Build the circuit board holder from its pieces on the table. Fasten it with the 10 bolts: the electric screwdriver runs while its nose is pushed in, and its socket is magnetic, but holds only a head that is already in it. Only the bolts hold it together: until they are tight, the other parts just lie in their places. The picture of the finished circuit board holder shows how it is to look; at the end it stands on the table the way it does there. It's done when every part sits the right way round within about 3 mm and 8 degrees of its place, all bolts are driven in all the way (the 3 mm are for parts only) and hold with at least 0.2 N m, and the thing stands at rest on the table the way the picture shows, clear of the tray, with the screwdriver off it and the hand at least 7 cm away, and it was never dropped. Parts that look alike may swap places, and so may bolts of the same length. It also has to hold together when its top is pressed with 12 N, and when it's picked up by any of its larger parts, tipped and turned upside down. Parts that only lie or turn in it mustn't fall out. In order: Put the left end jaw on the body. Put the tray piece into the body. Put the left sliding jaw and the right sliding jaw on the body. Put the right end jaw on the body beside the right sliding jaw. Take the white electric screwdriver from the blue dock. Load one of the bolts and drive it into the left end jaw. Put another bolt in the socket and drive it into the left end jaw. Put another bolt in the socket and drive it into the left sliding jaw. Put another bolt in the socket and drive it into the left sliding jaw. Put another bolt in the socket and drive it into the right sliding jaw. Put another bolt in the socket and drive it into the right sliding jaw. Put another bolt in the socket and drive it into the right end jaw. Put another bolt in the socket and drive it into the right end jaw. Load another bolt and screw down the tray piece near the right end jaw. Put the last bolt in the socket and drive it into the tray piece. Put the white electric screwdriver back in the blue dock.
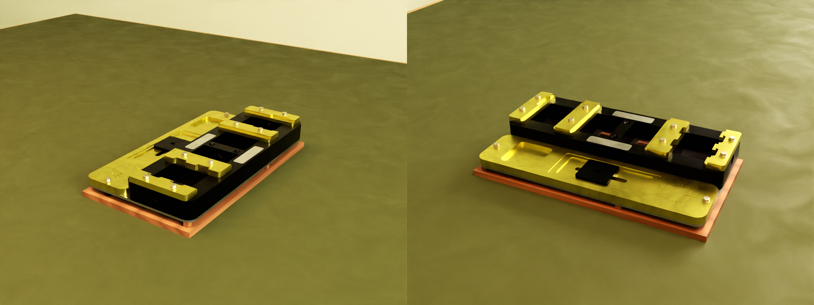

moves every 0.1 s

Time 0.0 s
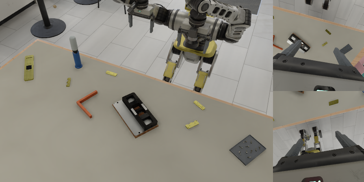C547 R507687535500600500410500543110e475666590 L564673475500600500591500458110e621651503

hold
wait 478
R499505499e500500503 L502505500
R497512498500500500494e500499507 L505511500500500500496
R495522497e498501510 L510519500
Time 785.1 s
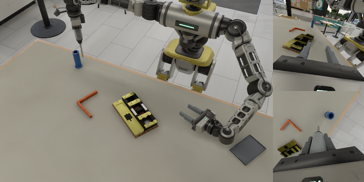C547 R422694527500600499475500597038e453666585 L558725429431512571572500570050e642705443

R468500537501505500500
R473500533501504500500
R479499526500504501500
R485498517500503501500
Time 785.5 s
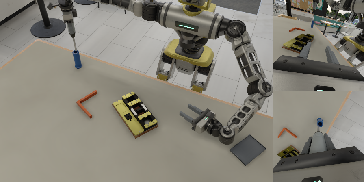C547 R411694540500600500481500598038e455668590 L558725429431512571572500570050e643706443

R491498510
hold
hold
hold
hold
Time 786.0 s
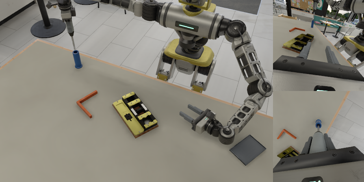C547 R409694542500600500481500598038e455668590 L558725429431512571572500570050e643706443

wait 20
R500499500
R500501500
R500505500
R501510501
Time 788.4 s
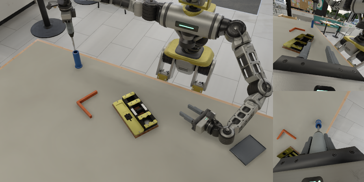C547 R409696542500600500481500598038e455668590 L558725429431512571572500570050e643706443

R501514501
R501520501
R500525500e504504506
R500528500 Le499498500
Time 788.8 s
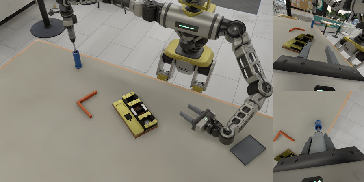C547 R409706542500600500481500598038e457668593 L558725429431512571572500570050e643706443

R500529500e504503505
R500530501 Le499498500
R500529500e502504503
R501524499 Le498497500
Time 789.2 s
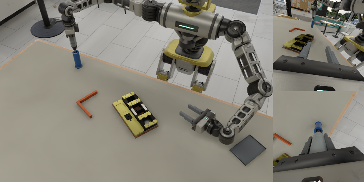C547 R409720542500600500481500598038e458668595 L558725429431512571572500570050e643706443

R501520500e501504501
R500513500 Le499497500
R500509500e500505500
R500504500 Le498497500
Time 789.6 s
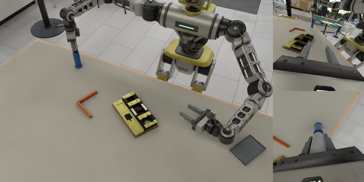C547 R409726542500600500481500598038e458668595 L558725429431512571572500570050e643706443

R500503500e500504500
R500502500 Le499497500
R500503500e500504500
Le499498500
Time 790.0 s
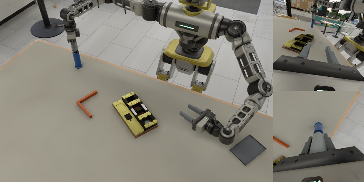C547 R409726542499600500481500598038e458668595 L558725429431512571572500570050e643705443

Re500504500
Le499498500
Re500503500
Le499498500
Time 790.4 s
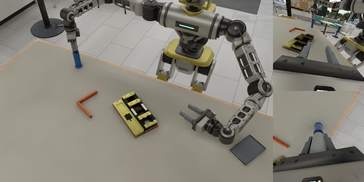C547 R409726542499600500481500598038e458668595 L558725429431512571572500570050e643706443

Re500503500
hold
hold
hold
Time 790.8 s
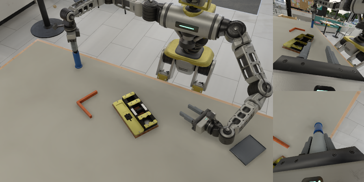C547 R409726542499600500481500598038e458669595 L558725429431512571572500570050e643706443

hold
R500503500500500500524
R500504500
hold
hold
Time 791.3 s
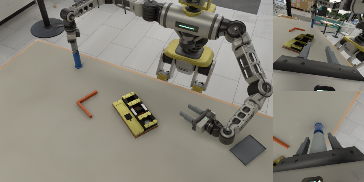C547 R409726542499600500481500598062e458669595 L558725429431512571572500570050e643706443

hold
R500500501
R500495501
R500485501 L500500500
R500474501
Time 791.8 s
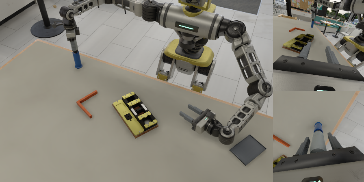C547 R409722542499600500481500598062e458669595 L558725429431512571572500570050e643706443

R500467500
R500462500
R500462499
R500466500
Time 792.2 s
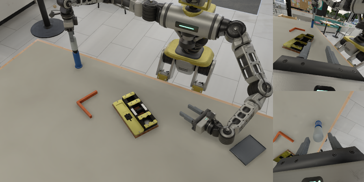C547 R409705542499600500481500598062e458668594 L558725429431512571572500570050e643706443

R500474500
R500483500
R500491499
hold
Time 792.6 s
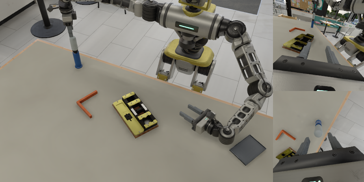C547 R409699542499600500481500598062e456668592 L558725429431512571572500570050e643706443

hold
hold
hold
hold
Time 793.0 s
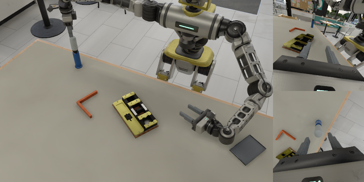C547 R409699542499600500481500598062e456668592 L558725429431512571572500570050e643706443

hold
hold
hold
hold
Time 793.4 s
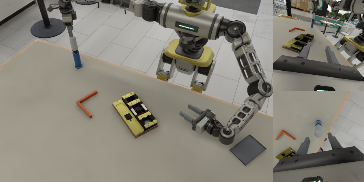C547 R409699542499600500481500598062e456668592 L558725429431512571572500570050e643706443

done
